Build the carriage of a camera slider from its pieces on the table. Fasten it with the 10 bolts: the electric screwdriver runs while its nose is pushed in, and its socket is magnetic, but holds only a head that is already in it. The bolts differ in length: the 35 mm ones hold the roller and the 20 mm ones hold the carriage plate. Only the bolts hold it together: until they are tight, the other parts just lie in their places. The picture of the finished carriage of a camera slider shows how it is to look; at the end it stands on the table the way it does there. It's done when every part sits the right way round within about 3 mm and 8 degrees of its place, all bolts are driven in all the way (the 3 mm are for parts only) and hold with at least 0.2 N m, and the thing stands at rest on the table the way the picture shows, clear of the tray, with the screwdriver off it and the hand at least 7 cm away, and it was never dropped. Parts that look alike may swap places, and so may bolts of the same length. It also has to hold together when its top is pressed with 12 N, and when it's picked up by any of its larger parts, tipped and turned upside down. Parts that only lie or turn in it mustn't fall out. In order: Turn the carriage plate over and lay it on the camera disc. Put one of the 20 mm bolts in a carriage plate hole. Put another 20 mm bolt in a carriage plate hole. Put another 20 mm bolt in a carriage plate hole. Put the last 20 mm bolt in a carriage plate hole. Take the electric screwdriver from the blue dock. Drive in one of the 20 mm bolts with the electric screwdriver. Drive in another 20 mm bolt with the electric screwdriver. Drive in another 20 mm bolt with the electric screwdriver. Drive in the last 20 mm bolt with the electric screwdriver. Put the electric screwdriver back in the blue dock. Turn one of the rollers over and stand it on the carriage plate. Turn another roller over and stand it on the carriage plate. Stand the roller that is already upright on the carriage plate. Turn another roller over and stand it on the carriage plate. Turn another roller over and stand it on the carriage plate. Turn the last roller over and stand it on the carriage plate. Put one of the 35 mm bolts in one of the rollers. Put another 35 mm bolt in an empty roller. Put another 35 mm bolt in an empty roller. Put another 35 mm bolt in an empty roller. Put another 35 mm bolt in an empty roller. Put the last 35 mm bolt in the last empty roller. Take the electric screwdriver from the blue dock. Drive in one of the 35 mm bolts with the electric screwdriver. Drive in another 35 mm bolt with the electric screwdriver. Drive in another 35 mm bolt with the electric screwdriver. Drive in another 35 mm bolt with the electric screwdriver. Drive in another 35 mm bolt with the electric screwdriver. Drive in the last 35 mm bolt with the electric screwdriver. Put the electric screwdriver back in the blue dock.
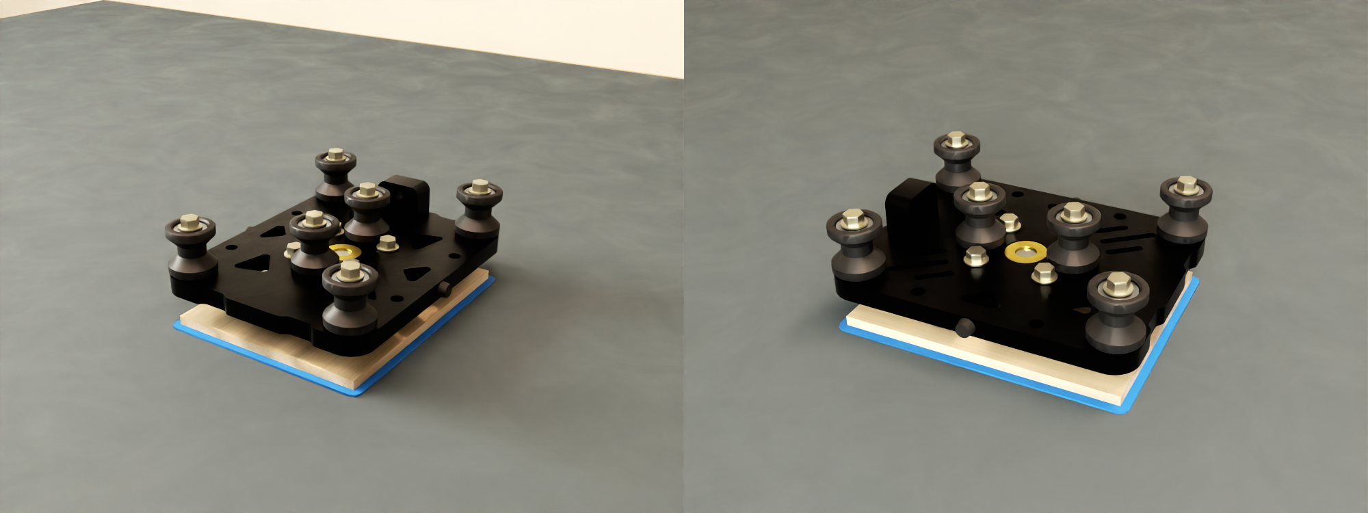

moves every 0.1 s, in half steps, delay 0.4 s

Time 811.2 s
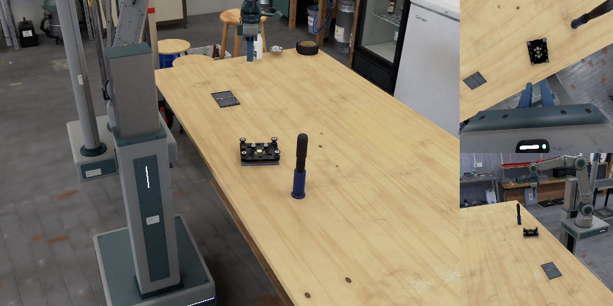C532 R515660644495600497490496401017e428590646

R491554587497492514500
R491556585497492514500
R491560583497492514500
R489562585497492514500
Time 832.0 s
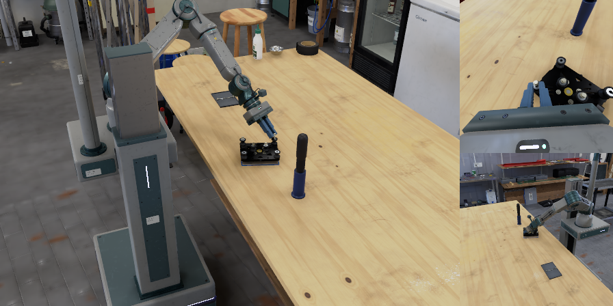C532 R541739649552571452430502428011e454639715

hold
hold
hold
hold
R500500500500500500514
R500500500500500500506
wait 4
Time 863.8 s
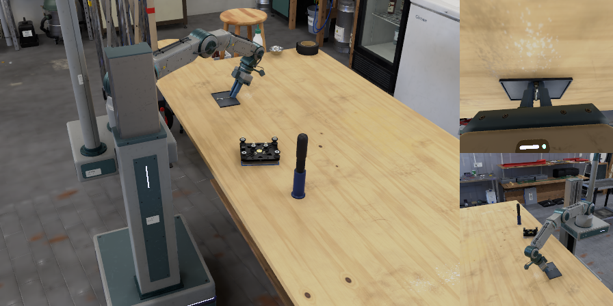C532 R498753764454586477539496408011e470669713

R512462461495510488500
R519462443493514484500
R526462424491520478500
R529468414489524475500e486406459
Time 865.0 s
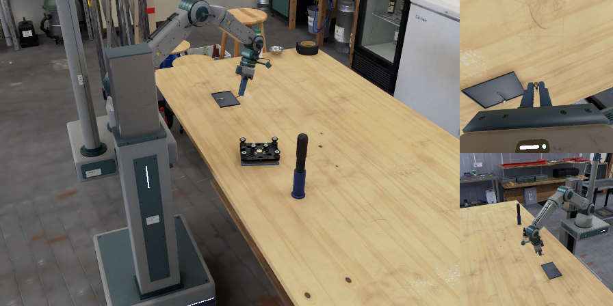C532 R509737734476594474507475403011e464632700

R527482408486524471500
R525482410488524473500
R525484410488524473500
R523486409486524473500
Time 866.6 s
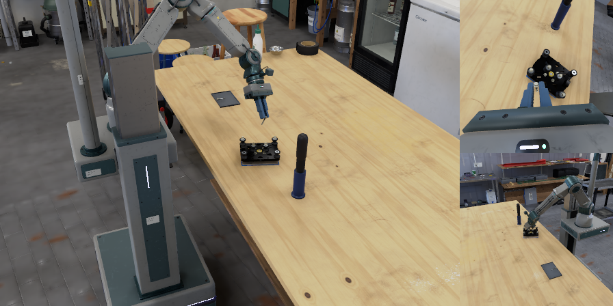C532 R533725656520578441422477442011e452620700

R518514429489520477500
R515520441491516480500e533556510
R510524459493512486500
R507526478
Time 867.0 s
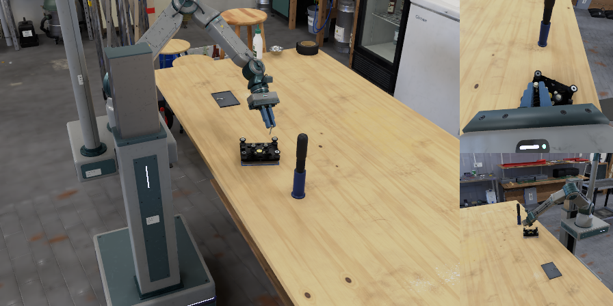C532 R538725638523568431409489459011e457630706

R504522492500502496500
R500516498
R498508500500500500500
hold
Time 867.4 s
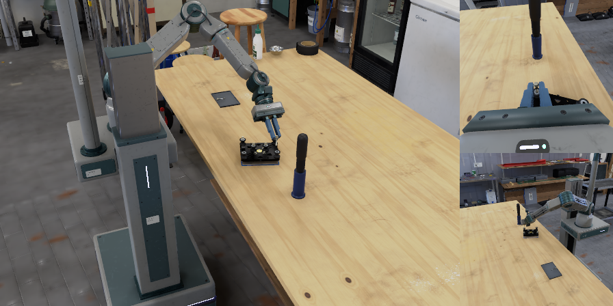C532 R541727626523561424405500470011e463642709

hold
hold
hold
hold
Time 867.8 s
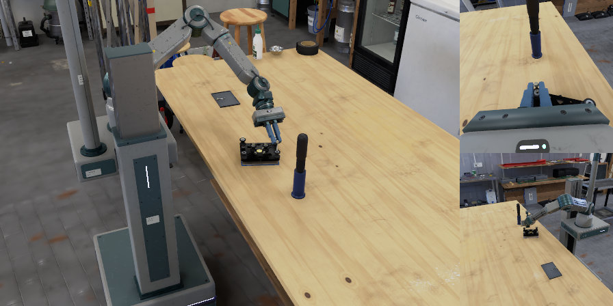C532 R542732624524560423404502472011e465646709

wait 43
R500504500
R500508500
R500510500
R500510500
R500508500
R500506500
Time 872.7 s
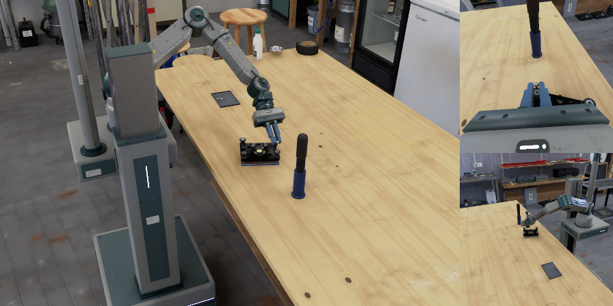C532 R542732624523560423404502472011e465646709

R500506498
R502506498
R502506500
hold
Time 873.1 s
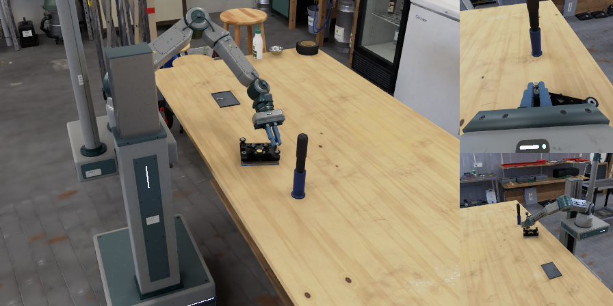C532 R542734624523560423404502472011e465648710

R500504502
R500506502
R498506502
R498504502
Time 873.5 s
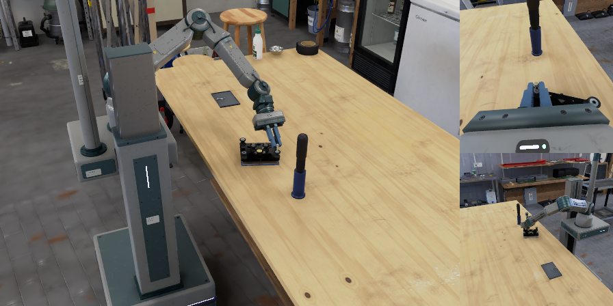C532 R542735624523560423404502472011e466649710

R498504500
R498506498
R498506498
R500506498
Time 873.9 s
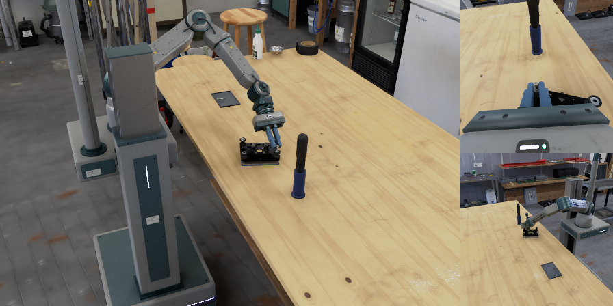C532 R542737624523560423404502472011e466650710

hold
R502504500
hold
R500502500
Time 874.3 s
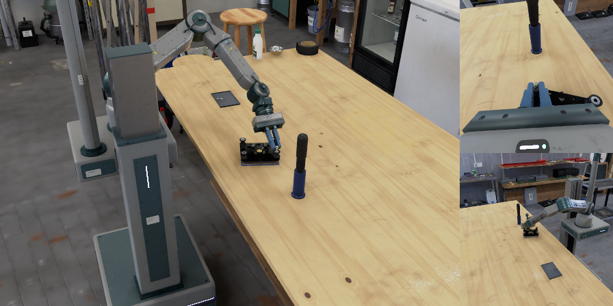C532 R542738624523560423404502472011e466651710

hold
hold
Re486546535
hold
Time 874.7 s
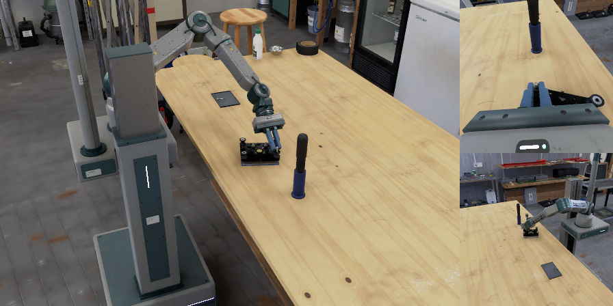C532 R542738624523560423404502472011e467651710

hold
hold
hold
hold
hold
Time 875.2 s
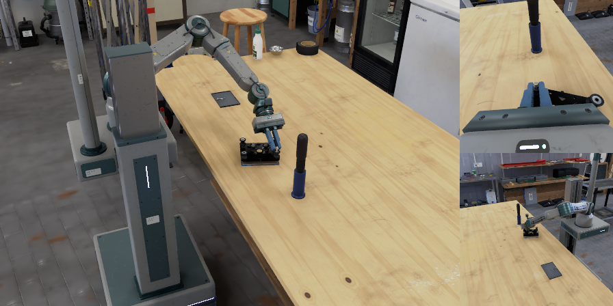C532 R542738624523560423404501472011e465657715

hold
hold
R500498502
hold
hold
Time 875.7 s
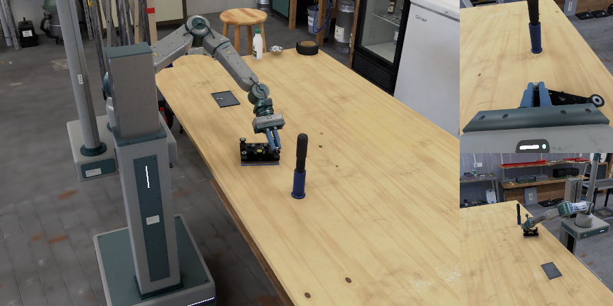C532 R542738624523560423404502472011e465657715

hold
hold
hold
hold
hold
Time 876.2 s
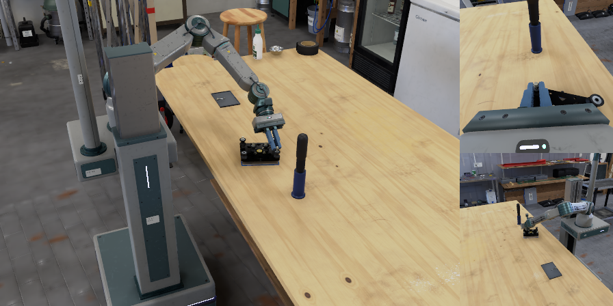C532 R542738624523560423404502472011e465657715

R500500500500500500515
R500500500500500500506
hold
hold
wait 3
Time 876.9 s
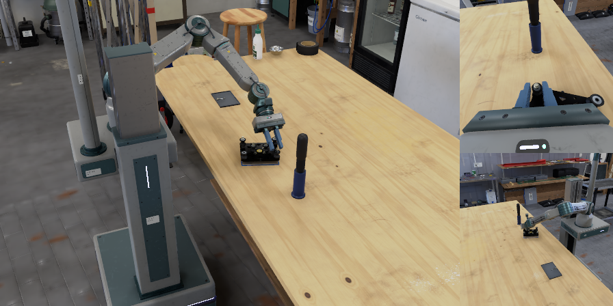C532 R542738624523560423404502472017e465657715

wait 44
R500500500500500500509
hold
R500504498500500500503
R502508494
R504512492
R504512492
R502510494
